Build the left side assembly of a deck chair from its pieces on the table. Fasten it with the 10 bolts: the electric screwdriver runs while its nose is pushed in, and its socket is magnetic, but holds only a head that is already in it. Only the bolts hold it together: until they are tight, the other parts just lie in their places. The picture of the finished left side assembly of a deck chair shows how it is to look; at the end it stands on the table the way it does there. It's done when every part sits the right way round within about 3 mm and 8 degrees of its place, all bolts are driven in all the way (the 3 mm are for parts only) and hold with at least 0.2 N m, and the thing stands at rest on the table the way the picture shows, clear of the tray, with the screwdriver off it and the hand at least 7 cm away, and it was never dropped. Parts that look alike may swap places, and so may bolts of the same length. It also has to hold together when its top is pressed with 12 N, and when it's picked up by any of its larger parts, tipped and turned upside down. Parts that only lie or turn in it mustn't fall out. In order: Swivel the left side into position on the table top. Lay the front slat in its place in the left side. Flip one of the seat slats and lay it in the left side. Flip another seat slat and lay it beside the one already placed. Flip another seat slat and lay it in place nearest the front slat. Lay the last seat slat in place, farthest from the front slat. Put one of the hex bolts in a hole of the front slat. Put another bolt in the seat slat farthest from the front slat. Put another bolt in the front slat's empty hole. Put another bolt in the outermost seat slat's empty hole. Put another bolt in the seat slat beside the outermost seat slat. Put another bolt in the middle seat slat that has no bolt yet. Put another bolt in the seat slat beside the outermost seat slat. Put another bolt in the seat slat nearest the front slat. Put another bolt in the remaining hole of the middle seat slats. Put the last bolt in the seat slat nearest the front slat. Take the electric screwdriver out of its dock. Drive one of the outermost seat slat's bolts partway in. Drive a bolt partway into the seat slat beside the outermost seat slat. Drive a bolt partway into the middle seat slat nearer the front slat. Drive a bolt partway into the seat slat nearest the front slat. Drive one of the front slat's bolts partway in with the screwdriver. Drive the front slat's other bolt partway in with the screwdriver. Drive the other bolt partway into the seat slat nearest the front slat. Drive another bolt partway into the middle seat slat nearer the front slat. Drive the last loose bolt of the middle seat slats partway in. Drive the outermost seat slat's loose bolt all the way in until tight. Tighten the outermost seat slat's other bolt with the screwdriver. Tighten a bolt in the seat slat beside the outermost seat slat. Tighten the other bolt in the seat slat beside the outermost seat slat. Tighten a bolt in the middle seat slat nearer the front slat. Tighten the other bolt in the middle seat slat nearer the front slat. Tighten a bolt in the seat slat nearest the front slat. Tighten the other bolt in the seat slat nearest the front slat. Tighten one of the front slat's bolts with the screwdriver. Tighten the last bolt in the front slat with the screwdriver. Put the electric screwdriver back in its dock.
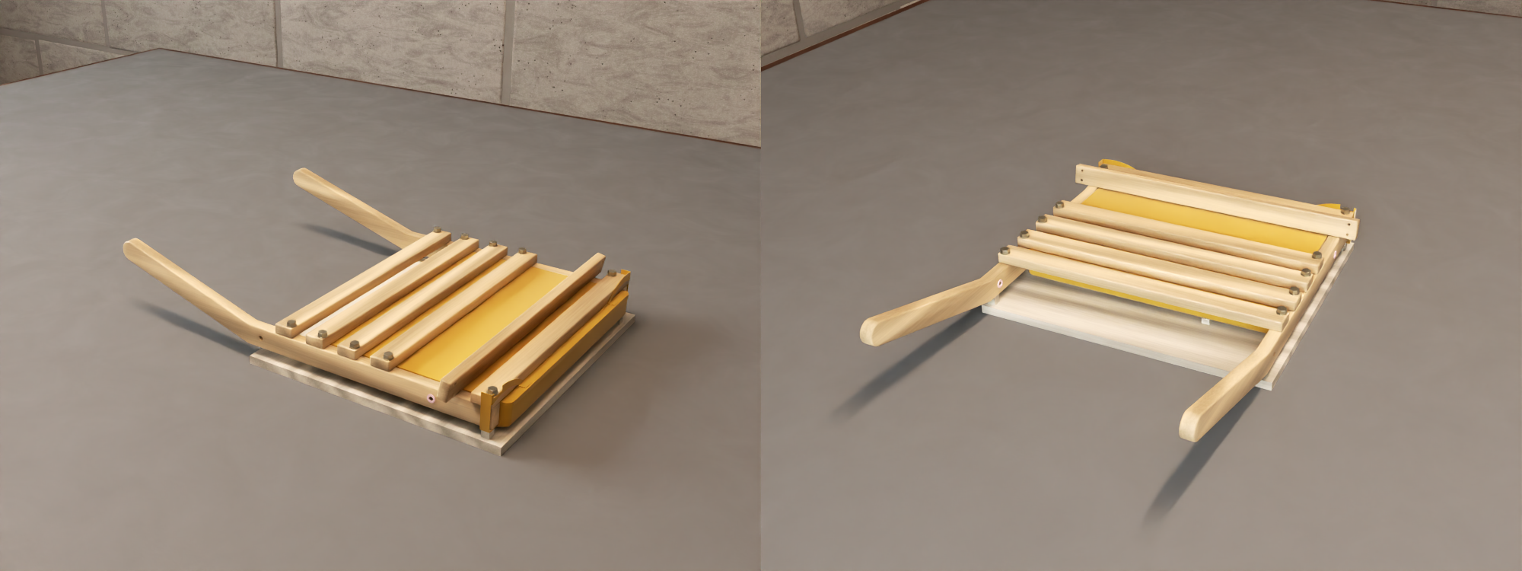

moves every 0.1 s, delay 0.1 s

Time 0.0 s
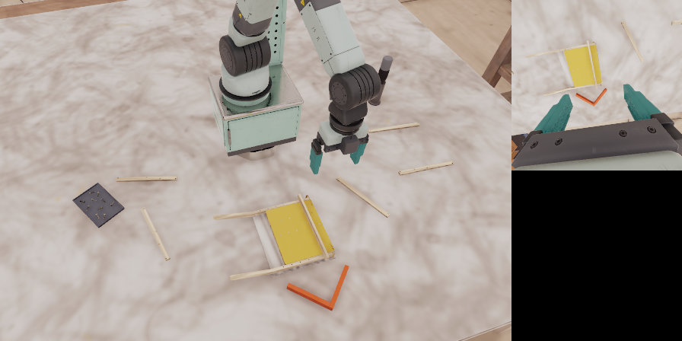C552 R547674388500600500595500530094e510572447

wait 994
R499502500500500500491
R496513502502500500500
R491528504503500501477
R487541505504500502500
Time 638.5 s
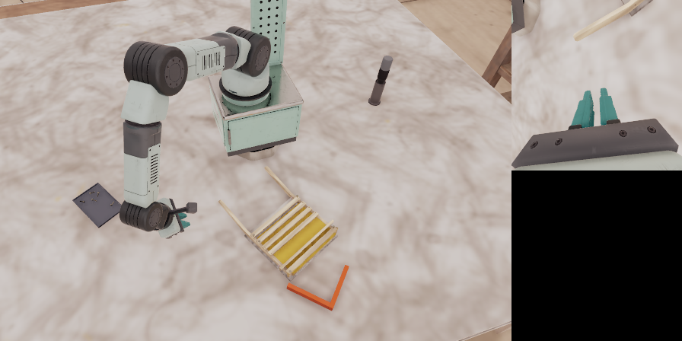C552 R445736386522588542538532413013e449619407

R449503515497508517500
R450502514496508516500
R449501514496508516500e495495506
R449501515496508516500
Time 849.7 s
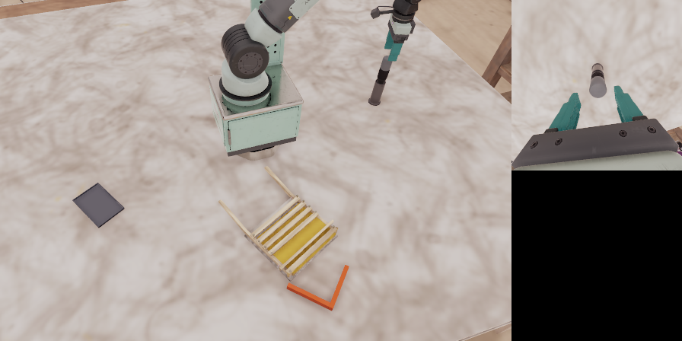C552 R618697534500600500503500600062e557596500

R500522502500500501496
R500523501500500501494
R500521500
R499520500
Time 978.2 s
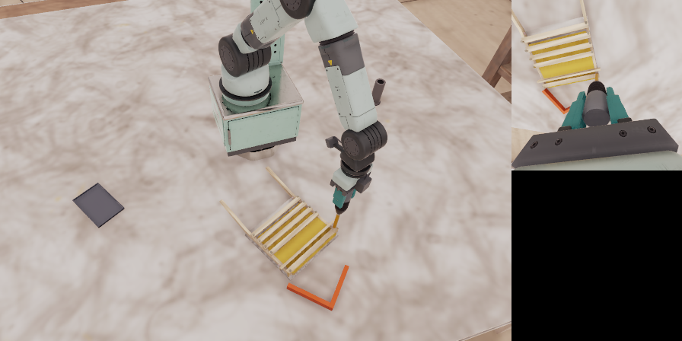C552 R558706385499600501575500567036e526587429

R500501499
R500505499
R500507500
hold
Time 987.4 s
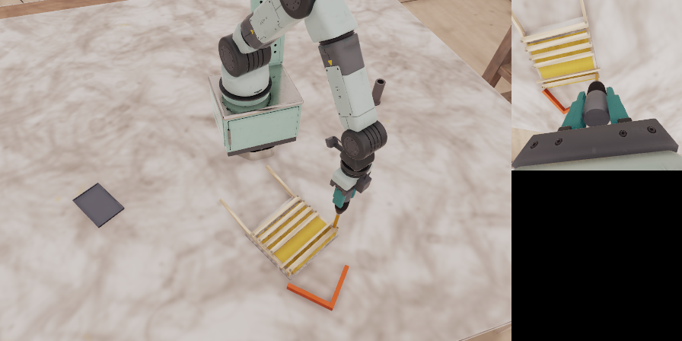C552 R558706385499600501575500567036e526587429

hold
hold
hold
hold
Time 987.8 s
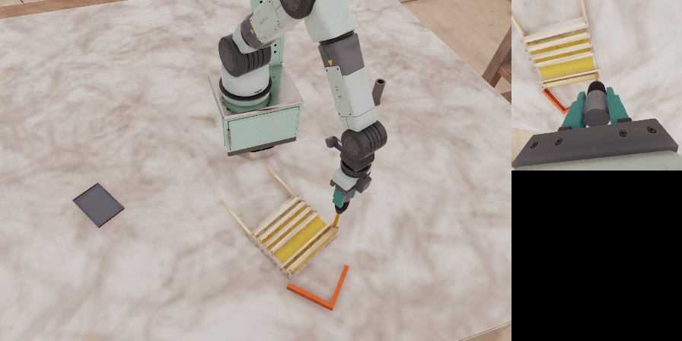C552 R558706385499600501575500567036e526587429

hold
hold
hold
hold
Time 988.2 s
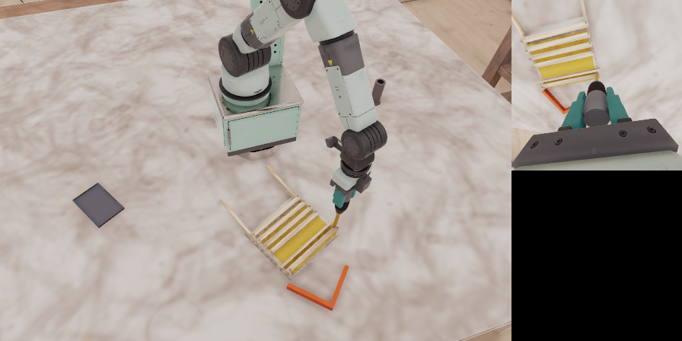C552 R558706385499600501575500567036e526587429

hold
hold
hold
hold
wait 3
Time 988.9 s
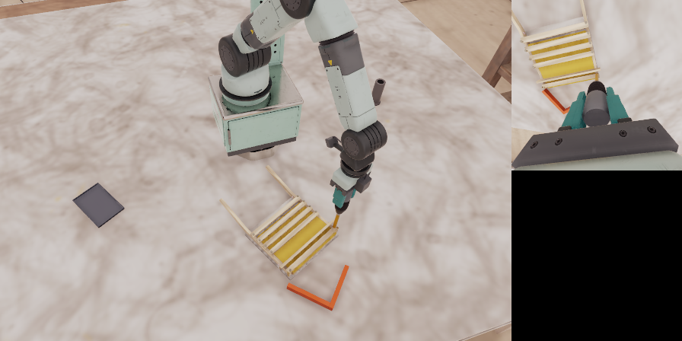C552 R558706385499600501575500567036e526587429

hold
hold
hold
hold
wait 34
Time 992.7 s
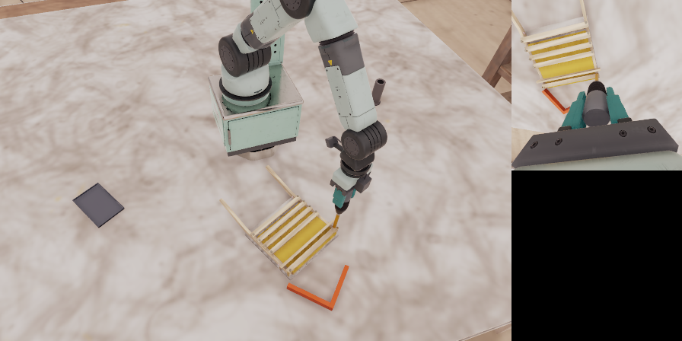C552 R558706385499600501575500567036e526587429

hold
hold
hold
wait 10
R500499500
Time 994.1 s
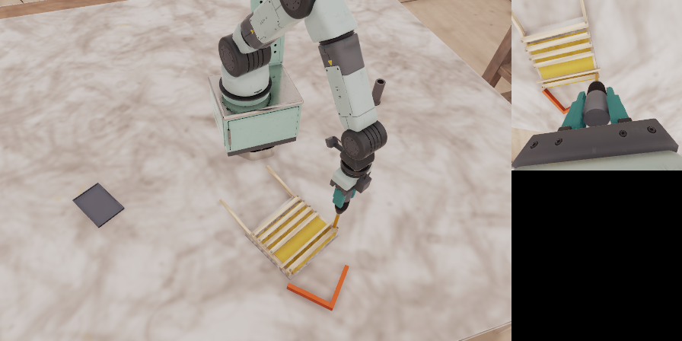C552 R558706385499600501575500567036e526587429

R500498500
R499497499501500499500
R496497496503500497500
R494497492505500495500
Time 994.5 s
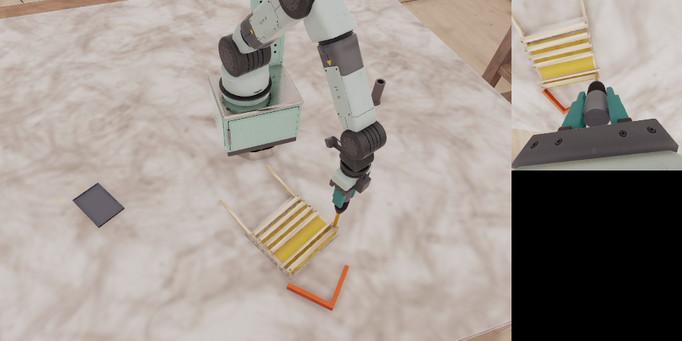C552 R557706384501600503575497566036e524587428

R492498491507500493500
R491499491507500493500
R492499491506500494500
R493500492506500494500
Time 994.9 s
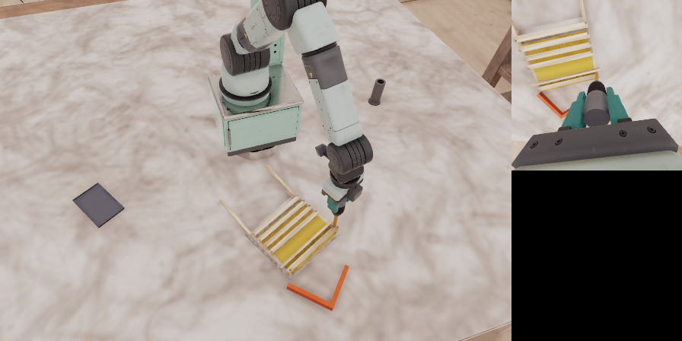C552 R554706380511598514574483566036e516590420

R493501492506500494500
R494501493506500494500
R494502492506500494500
R493502492506500494500
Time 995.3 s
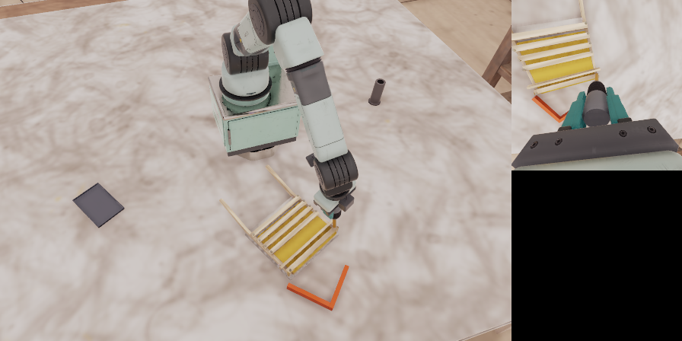C552 R551707377519595523571470563036e510594414

R493503492506500494500
R494502494505500495500
hold
R499497499
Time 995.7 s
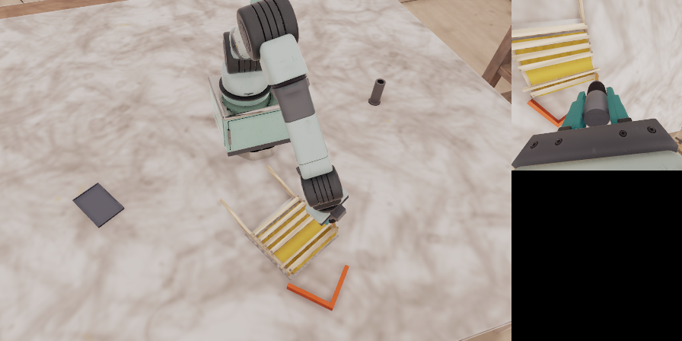C552 R548708375526592530569461561036e505598409

R498493498
R495488495498500502500
R489486488494500505500
R484487481492499507500
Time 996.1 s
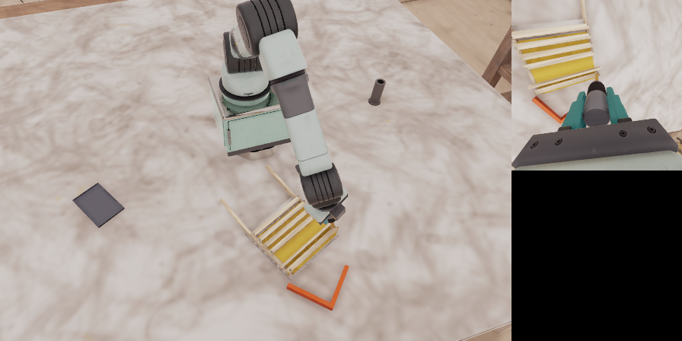C552 R547705373523593527570464562036e505596411

R480490477491499508500
R477493475491500508500
R475497475492500508500
R476500475493500507500
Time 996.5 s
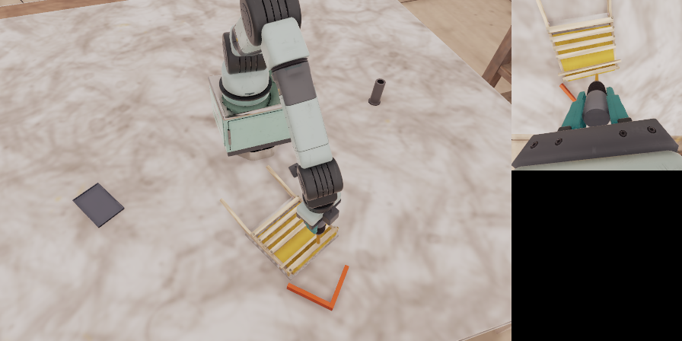C552 R537701363512598514573482566036e507593414

R476501474493500507500
R478501476493500506500
R481501480494500505500
R486500486496500504500
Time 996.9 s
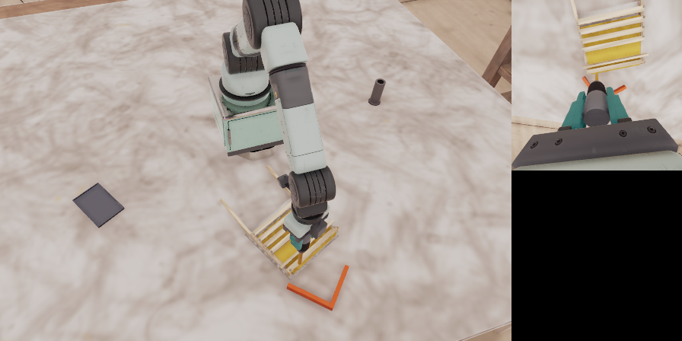C552 R528702352502600504574496567036e507595413

R493499493
R499499498
hold
hold
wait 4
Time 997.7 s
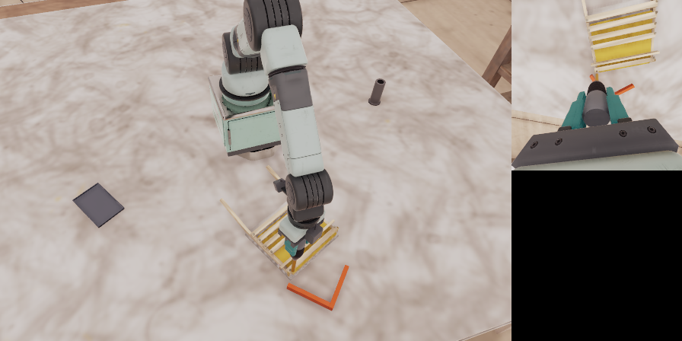C552 R525702349500600501574499567036e508595412

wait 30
R499500502
R497502504
R497503505
R498503504
R499503502
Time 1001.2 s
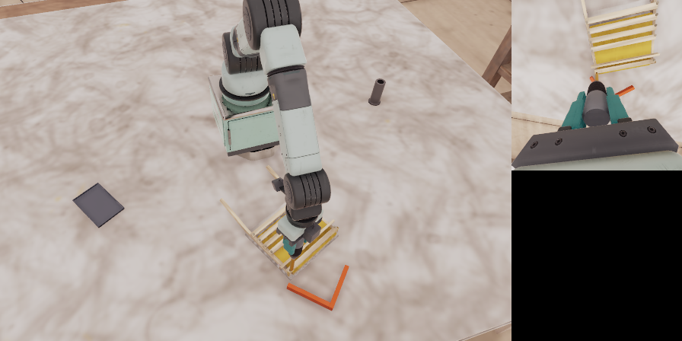C552 R524703351500600501574499567036e507595412

R499503500
R499502500
R500502500
R500502500
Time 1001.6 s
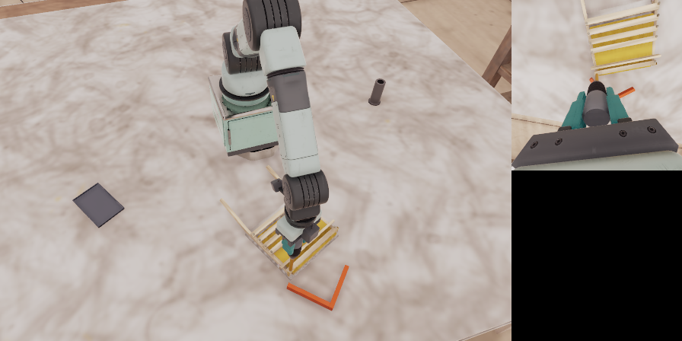C552 R524705351500600502574499567036e507595412

R500503500
R500504500
R501506500
hold
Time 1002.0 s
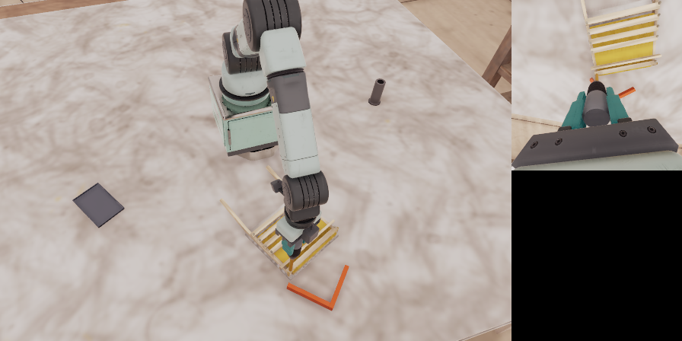C552 R524706351499600502574499567036e507596411

R500504501
R500501501
R500497501
R500497501500500500500
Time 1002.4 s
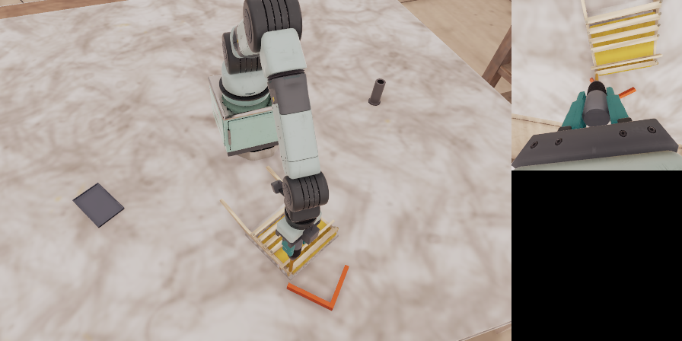C552 R524706351499600501574500567036e507596412

hold
hold
hold
hold
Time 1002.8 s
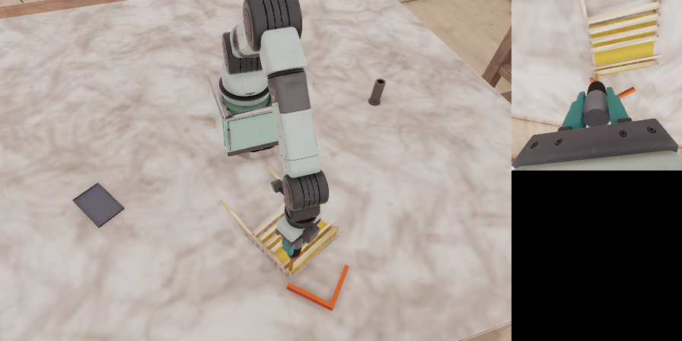C552 R524706351499600501574500567036e507595412

hold
hold
hold
hold
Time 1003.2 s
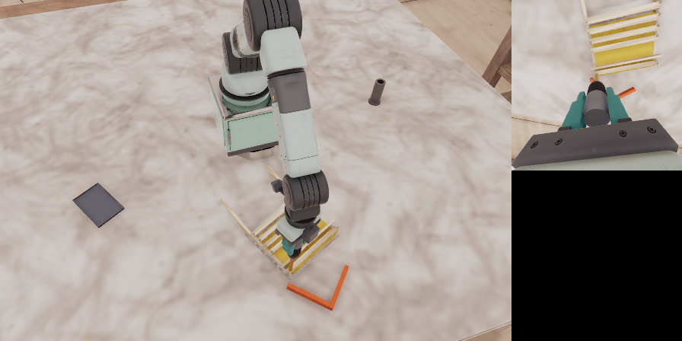C552 R524706351499600501574500567036e507595412

hold
R500500500
R500504500
R500507500
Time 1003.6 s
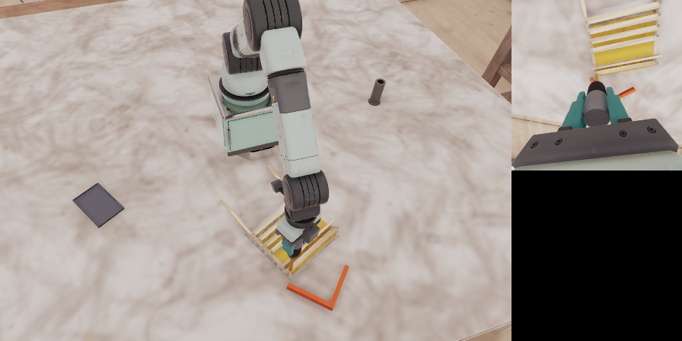C552 R524706351499600501574500567036e507595412

R500507500
R500503500
R500498501
R500496501
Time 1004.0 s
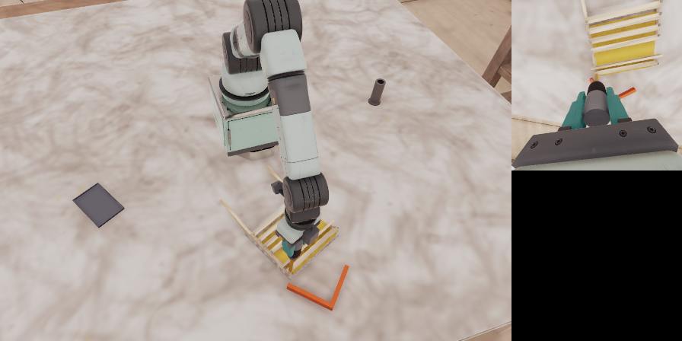C552 R524707351499600501574500567036e508596411

R500497501
R500499500
R500504500
R499507500
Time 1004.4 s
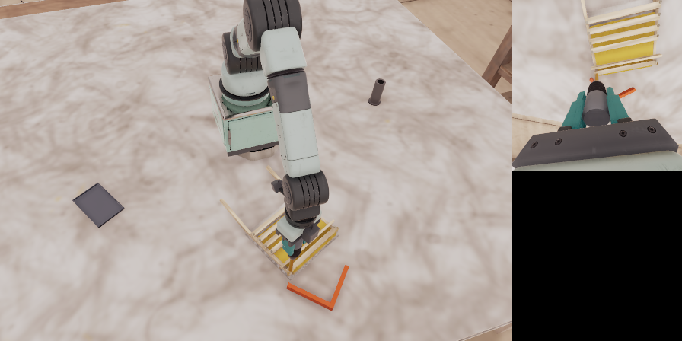C552 R524706351499600501574500567036e507596412

R499507500
R499503500
R500498500
R500495501
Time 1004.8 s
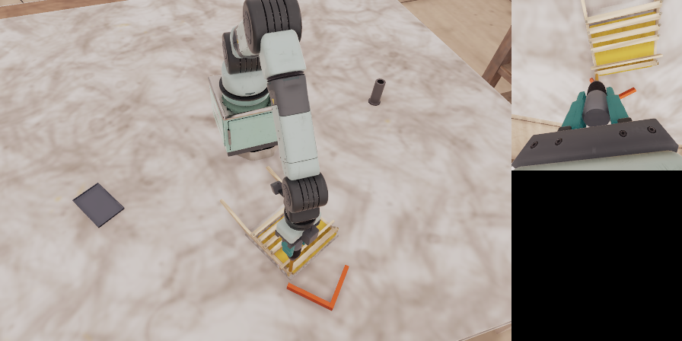C552 R524706351500600501574499568036e507596411

R500497501
R500499500
R500504499
R500507500
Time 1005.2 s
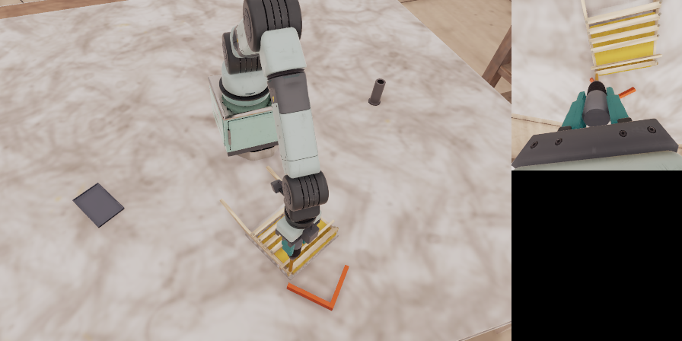C552 R524706351499600501574500567036e507596412

R500507500
R500503500
R500498501
R500495501
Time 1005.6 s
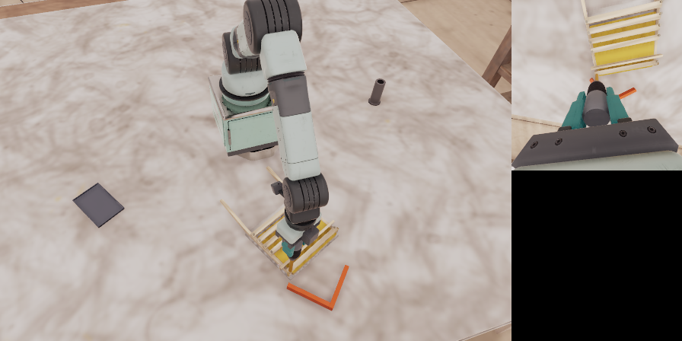C552 R524707351499600501574500567036e507596411

R500497500
R500498500
R500503500
R500506499
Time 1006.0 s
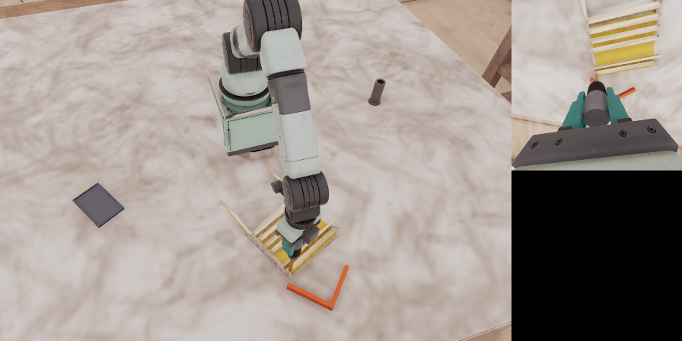C552 R524706351499600501574500567036e507596411

R500506500
R500503500
R500498501
R500494501
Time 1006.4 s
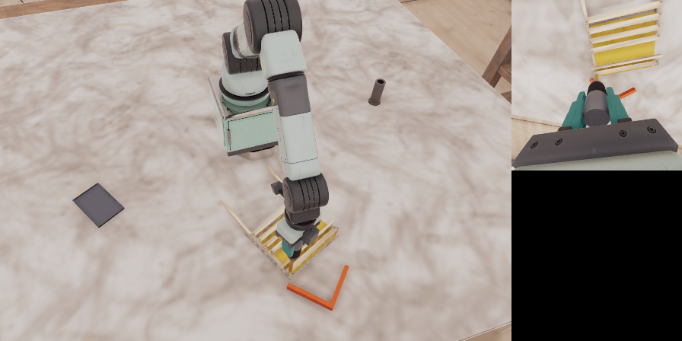C552 R524707351499600501574500567036e507596411

hold
R500499500
R500504500
R500507500
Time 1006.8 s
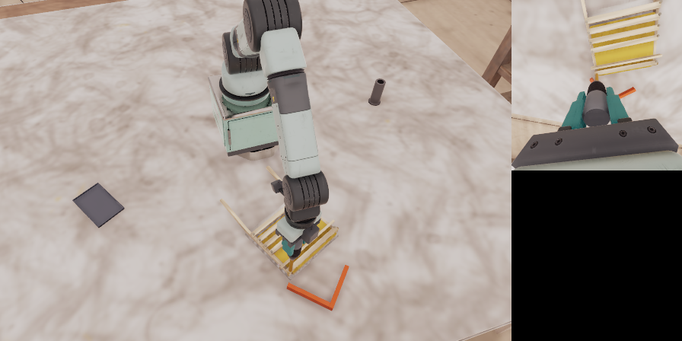C552 R524706351499600501574500567036e507596411

hold
R500503500
R500498500
R500495501
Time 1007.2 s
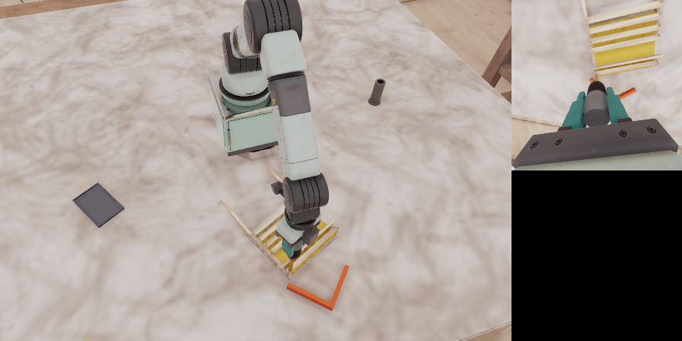C552 R524707351499600501574500567036e508596411

R500496501
R500498500
R500504500
R500507500
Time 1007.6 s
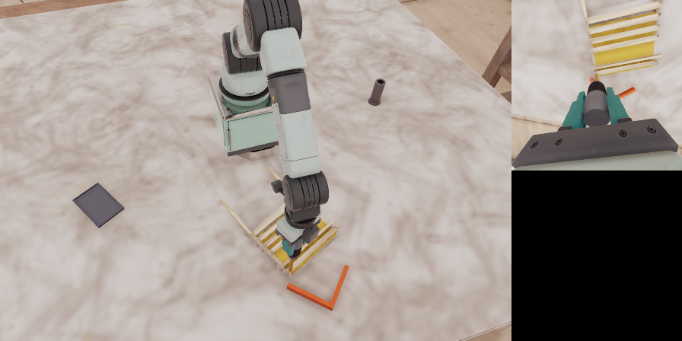C552 R524706351499600501574500567036e507596411

R500506500
R500503500
R500498501
R500495501
